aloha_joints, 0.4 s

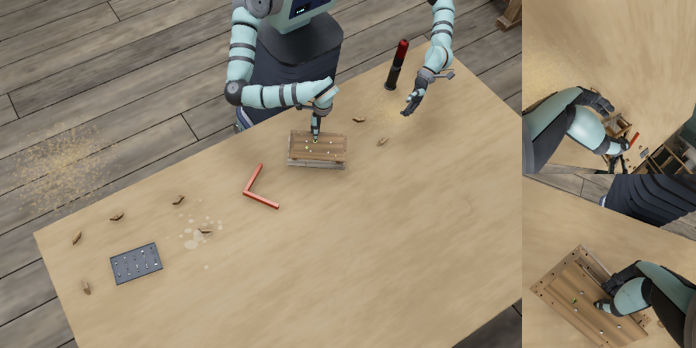R joints 56 50 -35 104 119 -135 -42, 511 -241 109, 50 -35 -79, -63 48 -61, 1, tips 13 31 105, 21 45 106, 5 45 106. L joints 68 55 -61 89 -74 42 -65, 603 63 168, 25 -96 9, -11 6 99, 46, tips 12 -10 104, 20 -69 105, 5 -69 105. Torso joints 195. Base. Camera 1257 -914 1492, -44 27 -86, 52 85 0
[1.191, 0.967, -1.062, 1.550, -1.298, 0.724, -1.133, 0.57, 0.012, -0.010, 0.104, 0.020, -0.069, 0.105, 0.005, -0.069, 0.105, 0.983, 0.868, -0.604, 1.810, 2.069, -2.356, -0.726, 0.02, 0.013, 0.031, 0.105, 0.021, 0.045, 0.106, 0.005, 0.045, 0.106, 0.195, 0.000, 0.000, 0.000]

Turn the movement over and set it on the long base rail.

[1.194, 0.969, -1.062, 1.553, -1.299, 0.725, -1.130, 0.58, 0.012, -0.010, 0.104, 0.020, -0.069, 0.105, 0.005, -0.069, 0.105, 1.003, 0.862, -0.606, 1.693, 2.237, -2.362, -0.771, 0.40, 0.013, 0.013, 0.104, 0.021, 0.063, 0.104, 0.005, 0.064, 0.104, 0.194, 0.000, 0.000, 0.000]
